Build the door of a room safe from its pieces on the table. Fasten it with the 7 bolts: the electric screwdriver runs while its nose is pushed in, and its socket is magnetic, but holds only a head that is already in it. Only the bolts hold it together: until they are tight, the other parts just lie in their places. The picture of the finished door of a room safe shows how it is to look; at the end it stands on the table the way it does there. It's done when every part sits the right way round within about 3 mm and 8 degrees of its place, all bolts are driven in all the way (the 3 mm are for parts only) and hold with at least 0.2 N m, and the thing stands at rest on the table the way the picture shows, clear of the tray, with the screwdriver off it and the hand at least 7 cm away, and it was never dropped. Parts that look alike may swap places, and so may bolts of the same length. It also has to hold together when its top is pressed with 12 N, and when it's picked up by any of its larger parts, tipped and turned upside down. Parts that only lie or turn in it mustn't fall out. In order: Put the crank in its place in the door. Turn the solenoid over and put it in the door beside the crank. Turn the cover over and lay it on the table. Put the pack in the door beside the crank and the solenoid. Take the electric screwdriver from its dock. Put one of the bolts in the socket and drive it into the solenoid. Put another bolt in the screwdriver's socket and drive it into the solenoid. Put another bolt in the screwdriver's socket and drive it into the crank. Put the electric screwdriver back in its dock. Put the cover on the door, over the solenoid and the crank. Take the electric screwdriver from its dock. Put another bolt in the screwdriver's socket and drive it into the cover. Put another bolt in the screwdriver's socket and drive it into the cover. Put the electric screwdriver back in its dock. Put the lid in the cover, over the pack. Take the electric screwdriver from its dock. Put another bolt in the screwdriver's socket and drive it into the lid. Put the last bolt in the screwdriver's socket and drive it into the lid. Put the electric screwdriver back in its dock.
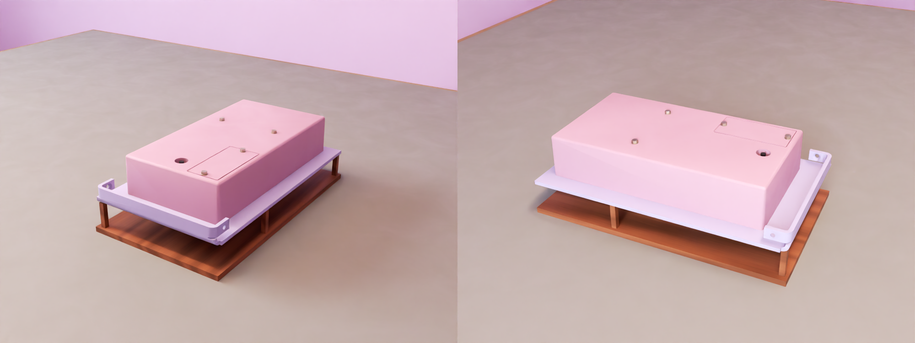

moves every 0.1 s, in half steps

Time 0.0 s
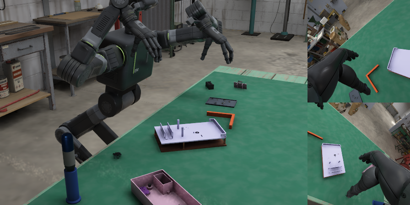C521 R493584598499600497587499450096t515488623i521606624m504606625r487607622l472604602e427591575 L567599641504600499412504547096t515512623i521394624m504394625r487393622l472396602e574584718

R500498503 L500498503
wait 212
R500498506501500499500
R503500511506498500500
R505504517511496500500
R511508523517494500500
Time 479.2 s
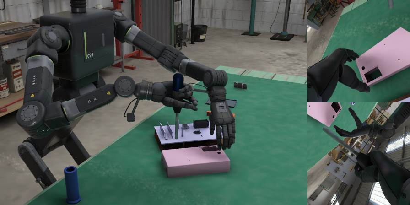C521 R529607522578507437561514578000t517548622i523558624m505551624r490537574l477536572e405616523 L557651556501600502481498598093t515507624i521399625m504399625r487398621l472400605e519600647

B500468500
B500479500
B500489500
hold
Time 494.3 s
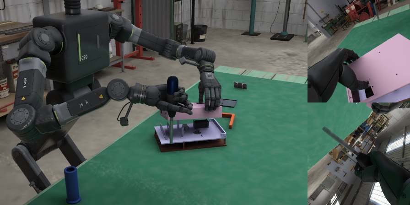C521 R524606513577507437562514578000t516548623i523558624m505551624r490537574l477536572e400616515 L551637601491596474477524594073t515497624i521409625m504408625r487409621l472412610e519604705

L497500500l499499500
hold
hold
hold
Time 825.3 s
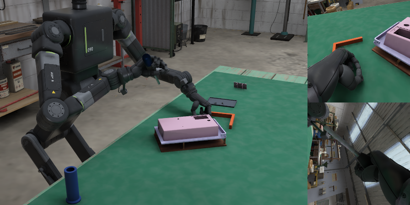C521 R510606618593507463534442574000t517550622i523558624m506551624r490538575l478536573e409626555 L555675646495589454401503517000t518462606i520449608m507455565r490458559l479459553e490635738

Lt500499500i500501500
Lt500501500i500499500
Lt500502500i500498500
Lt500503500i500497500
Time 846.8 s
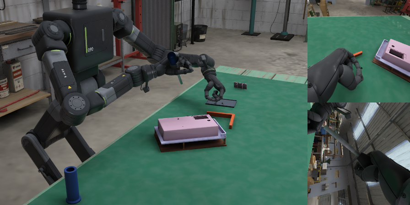C521 R537605615590511458541445573000t517550622i524559625m506551624r490538575l478536573e428622559 L569653654464574443413494548000t518461606i519449607m506455563r490457556l478458551e505621742

R609488487500508508500 L570434527458496534500
R609492487498508507500 L556444515465498530500
R602496488500506508500e574468534 L537458498475500521500
R599498491500506508500 L516468482484498512500t501486491
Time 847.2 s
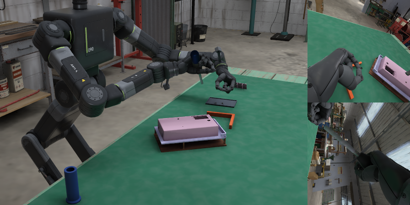C521 R559604612587515453547448571000t517550622i524559625m506551624r490538575l478536573e443617565 L579642656453552429414489549000t518461606i519449607m506455563r490457556l478458551e510619735

R595504501498506507500 L494484470493498507500
R586516512500506506500e561482561 L480494464496500504500
R563526523 L477500467
R539534526500502503500 L484498477
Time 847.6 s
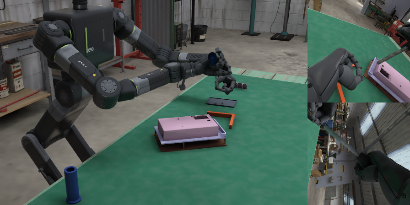C521 R575609615585517450551450570000t517550622i524559625m506551624r490538575l478536572e455613576 L576642650452548427414488549000t518461606i519449607m506455563r490457556l478458551e510620732

R516528523 L489498488
R505520517
R500508508 L496498498
R497500503
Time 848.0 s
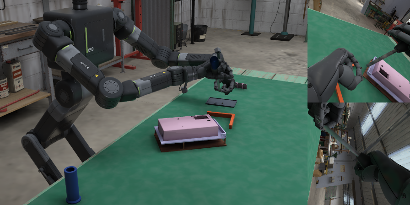C521 R577613618585517449551450570000t517550622i524559625m506551624r490538575l478536572e456616582 L575642649452548427414488549000t518461606i519449607m506455563r490457556l478458551e510621732

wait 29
Ri499495499 Li503513492
hold
hold
hold
hold
hold
hold
hold
L496496498
Ri499494498 L496494496
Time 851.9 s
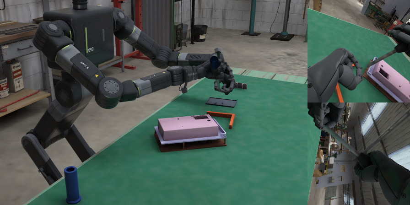C521 R577613618585517449551450570000t517550622i524559625m506551624r490538575l478536572e456616582 L575642649452548427414488549000t518461606i519449608m506455563r490457556l478458551e510621732

L495492491
L492488489
L488486487
L490486490
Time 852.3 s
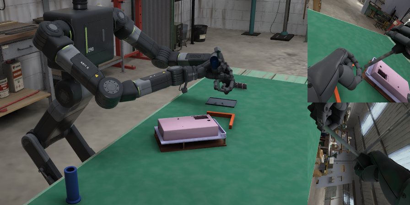C521 R577613618585517449551450570000t517550622i524559625m506551624r490538575l478536572e456616582 L574640647452548427414488549000t518461606i519449608m506455563r490457556l478458551e510621732

L494488494
L496490496
L496494496
hold
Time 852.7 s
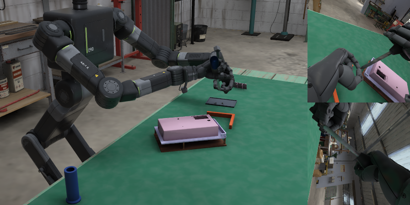C521 R577613618585517450551450570000t517550622i524559625m506551624r490538575l478536572e456616582 L574639646452549427414488549000t518461606i519449608m506455563r490457556l478458551e510620732

hold
hold
hold
hold
hold
hold
L497496497
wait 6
L496496498
hold
L494498500
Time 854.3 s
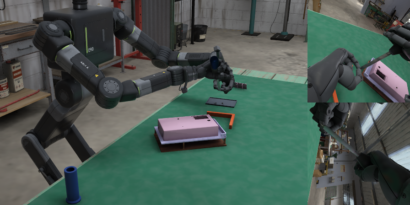C521 R577613618585517450551450570000t517550622i524559625m506551624r490538575l478536572e456615581 L574639646452548427414488549000t517461606i519449608m506455563r490457556l478458551e510621732

hold
hold
L496496498
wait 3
L496496498
L494494497
hold
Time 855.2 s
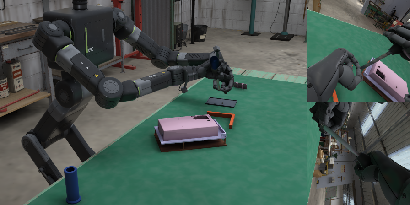C521 R577613618585517450551450570000t517550622i524559625m506551624r490538575l478536572e456615581 L573639646452548427414488549000t517461606i519449608m506455563r490457556l478458551e510621732

Lt503486491
L496496498
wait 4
Rt501509496 L496492496
L494490494
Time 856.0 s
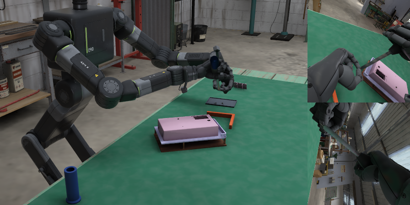C521 R577613617585517450551450570000t517550622i524559625m506551624r490538575l478536572e456615581 L573639646452549427414488549000t517461606i519449608m506455563r490457556l478458551e510621732

L493488493
L493488493
L493488493
L493486493
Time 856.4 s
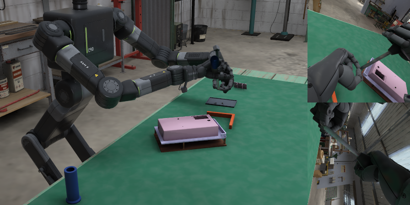C521 R577612617585518450551450570000t517550622i524559625m506551624r490538575l478536572e456615581 L573638645452549427414487549000t517461606i519449608m506455563r490457556l478458551e510621732

hold
hold
hold
hold
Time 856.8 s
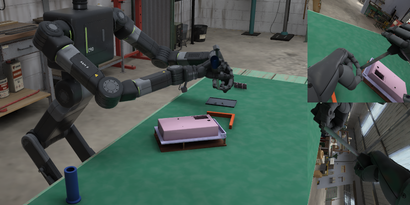C521 R577612617585518451551450570000t517550622i524559625m506551624r490538575l478536572e456615581 L573638645452549427414487549000t518461606i519449608m506455563r490457556l478458551e510620732

hold
Li503513491
L496492496
L497494497t502487491i503512491
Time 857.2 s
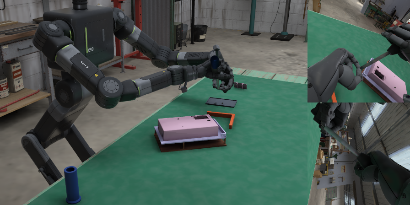C521 R577612617585518451551450570000t517550622i524559625m506551624r490538575l478536572e456615581 L573638645452549427414487549000t518461606i519449608m506455563r490457556l478458551e510620732

L497498497t501493496i501506496
L497498500t500501500i500500501
L496498498i500499500
L496496498t500502500i500498500
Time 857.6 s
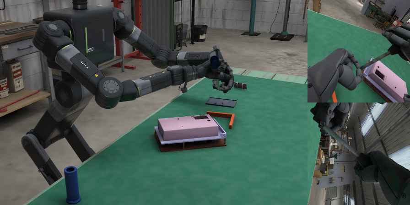C521 R577612617585517450551450570000t517550622i524559625m506551624r490538575l478536572e456615581 L573638645452548427414488549000t517461606i519448608m506455563r490457556l478458551e510621732

Lt500503500i500497500
Lt500504500i499496500
Lt500504500i499492500m500501505r500502503l500500502
Lt500502500i499492500m500501506r500502506l501502505
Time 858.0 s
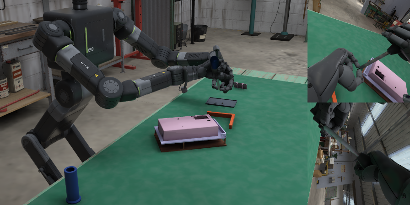C521 R577613618585517450551450570000t517550622i524559625m506551624r490538575l478536572e456615581 L573638645452548427414488549002t517466606i518442608m506456565r490458557l478458552e510621732

Lm500500506r500501504l501503506
Li500499500m500500506r500500503l500501503
Li500502500m500500506r500500502l500500502
Lm500501504l500500502
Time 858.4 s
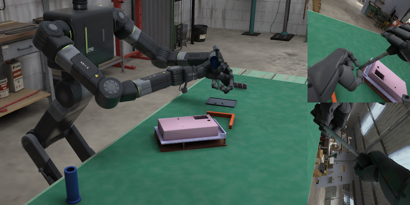C521 R577613618585517450551450570000t517550622i524559625m506551624r490538575l478536572e456616582 L573638645452548427414488549003t517466606i518439608m506457573r490459562l478460557e510621732

Lm500500502r500500502
R497496500 Lr500500502
Lr500500502l501500501
Lr500500502
hold
Lm500500501r500501501l500501501
hold
hold
hold
hold
Rt500508496
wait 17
Ri498494498
hold
hold
Rm500495498
hold
hold
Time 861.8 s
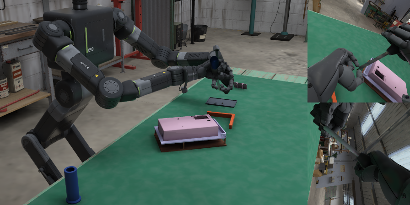C521 R577613618585517449551450570000t517550622i523558625m506550624r490538575l478536572e456616582 L573638645452548427414488549002t517466606i518440608m507457574r490460566l479461560e510621732

hold
hold
hold
hold
hold
hold
hold
hold
hold
hold
hold
hold
hold
hold
Ri500494498
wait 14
R494490494 L501496504
R492482489 L504496510
R479470473496506504500 L507494516
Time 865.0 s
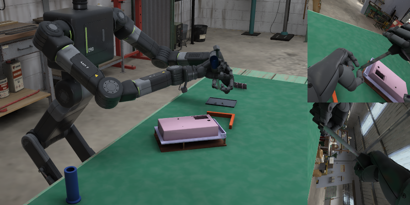C521 R576612617585517449552450570000t517550622i524558625m506550624r490538575l478536572e456615580 L573638646452548427414488549002t517466606i518440608m507457574r490460566l479461560e510620732

R464464460493512510500 L508494517
R446464444485520517500e489462436 L507494513
R432470432480526522500
R422476428474532525500
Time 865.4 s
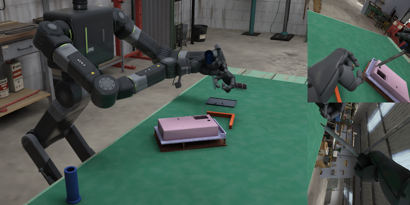C521 R569606608578518441561459568000t517550622i524558625m506550624r490538575l478536572e453609569 L575638648452548427414488549002t517466606i518440608m507457574r490460566l479461560e511620733

R418480429473534526500e484464452
R417484433472536529500 L497498500
R415490434471538530500
R415502434471538530500
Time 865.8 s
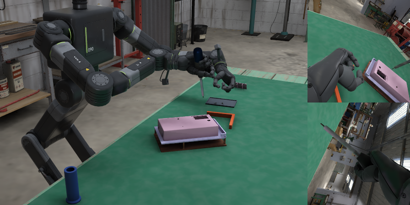C521 R551603592557516419582487555000t517550622i524558625m506550624r490538575l478536572e450604561 L575638648452548427414488549002t517466606i518440608m507457574r490460566l479461560e511620733

R419510433471538528500
R426522435475534524500e485496481
R431532439478530521500
R446542452484524515500
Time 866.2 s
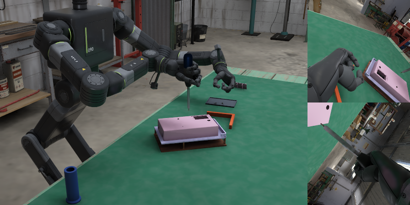C521 R535607579536508407593510536000t517550622i524558625m506550624r490538575l478536572e446603556 L575638648452548427414488549002t517466606i518440608m507457574r490460566l479461560e511620733

R462548469491516511500
R482544484497510506500
R493536493500504503500t500508497
R499518499
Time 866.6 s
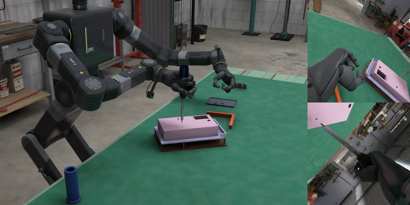C521 R531616574528505404594516529000t517549622i524558625m506550624r490538575l478536572e443607556 L575638648452548427414488549002t517466606i518440608m507457574r490460566l479461560e511620733

hold
Rt500509496
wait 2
R497498500501500499500
hold
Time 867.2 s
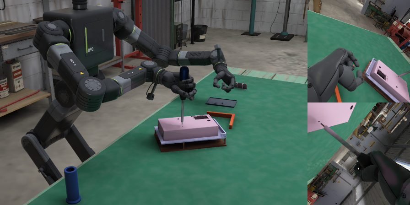C521 R531617575528505404594516529000t517550622i524558625m506550624r490538575l478536572e443607557 L575638648452548427414488549002t517466606i518440608m507457574r490460566l479461560e511620733

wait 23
Ri498494497
hold
Ri498494498
hold
hold
hold
hold
hold
hold
hold
hold
hold
hold
hold
hold
R497498500
R499504499
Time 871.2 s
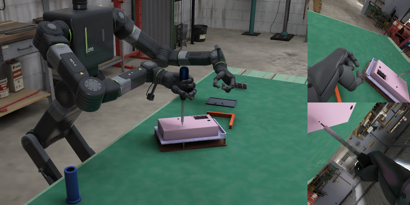C521 R531618575528505404594516529000t517550622i523558625m506550624r490538575l478536572e443608557 L575638648452548427414488549002t517466606i518440608m507457574r490460566l479461560e511620733

R499506499
R499508499t499508497
hold
R497500500500500500500
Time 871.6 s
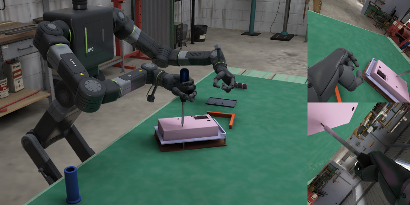C521 R531619574528505404595516529000t517549623i523558625m506550624r490538575l478536572e443608557 L575638648452548427414488549002t517466606i518440608m507457574r490460566l479461560e511620733

hold
Rt499509496
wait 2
R499498499
R502498496
R503498494
hold
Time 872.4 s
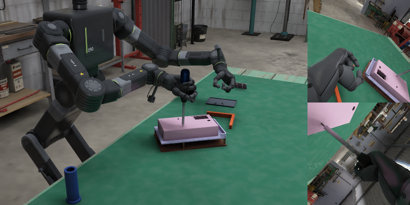C521 R532620574528504404594516529000t517550622i523558625m506550624r490538574l478536572e443608557 L575638648452548427414488549002t517466606i518440608m507457574r490460566l479461560e511620733

hold
R496496501
R491498503
R489500505
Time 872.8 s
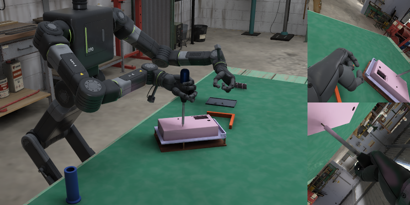C521 R531620574528504404594516529000t517550622i523558625m506550624r490538575l478536572e443608557 L575638648452548427414488549002t517466606i518440608m507457574r490460566l479461560e511620733

R490500504
R491500503
R496500501
R500498500
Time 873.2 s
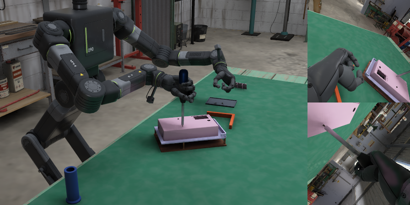C521 R530620575528504404595516528000t517550622i523558625m506550624r490538575l478536572e443609557 L575638648452548427414488549002t517466606i518440608m507457574r490460566l479461560e511620733

R503498497
R504498496
R504498493
hold
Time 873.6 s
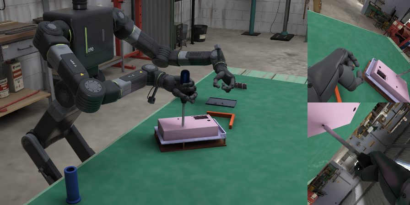C521 R532621574528504404595516529000t517550622i523558625m506550624r490538574l478536572e443609557 L575638648452548427414488549002t517466606i518440608m507457574r490460566l479461560e511620733

R497498497
R493500498
R490500501
R489498503
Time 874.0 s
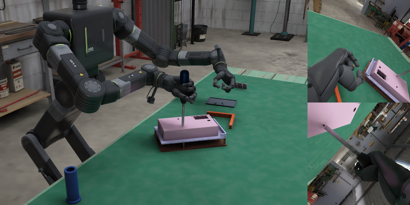C521 R531621574528504404594516529000t517550622i523558625m506550624r490538574l478536572e442609557 L575638648452548427414488549002t517466606i518440608m507457574r490460566l479461560e511620733

R490498504
R493500501
hold
R501500499i500494498
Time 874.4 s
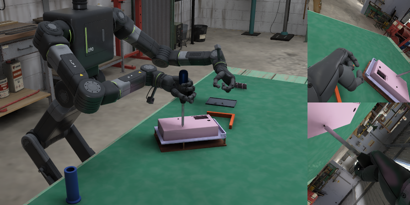C521 R530621575528504404595515528000t517550622i523558625m506550624r490538574l478536572e442609557 L575638648452548427414488549002t517466606i518440608m507457574r490460566l479461560e511620733

R503500497501500501500
Rt498509496
R499498499
hold
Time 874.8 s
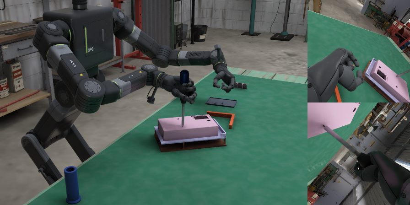C521 R531621574528505404595516528000t517550622i524558625m506550624r490538574l478536572e442609557 L575638648452548427414488549002t517466606i518440608m507457574r490460566l479461560e511620733

hold
hold
Rt499509496
Re449624580
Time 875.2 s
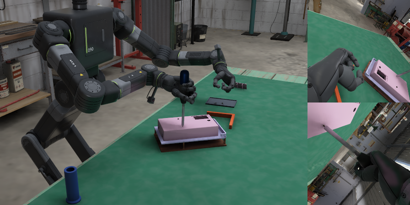C521 R531621574528505404595516529000t517550622i524558625m506550624r490538574l478536572e442609557 L575638648452548427414488549002t517466606i518440608m507457574r490460566l479461560e511620733

hold
R492500494
R494492497
R500494500
